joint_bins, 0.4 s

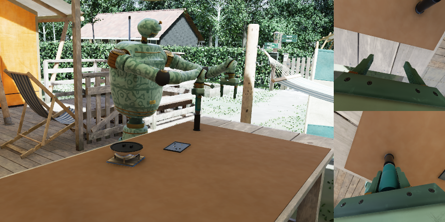R joints 79 -9 -82 73 108 -117 74, 436 113 158, 0 -1 -100, 71 -71 1, 38. L joints 70 44 -49 86 120 -138 -6, 541 321 216, 0 0 -100, -100 0 0, 84. Torso joints 324. Base. Camera 1448 -1564 522, -59 78 -20, 80 61 3

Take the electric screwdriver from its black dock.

142 128 135 133 149 112 141 64 128 128 128 128 128 128 128 196 128 128 128 128
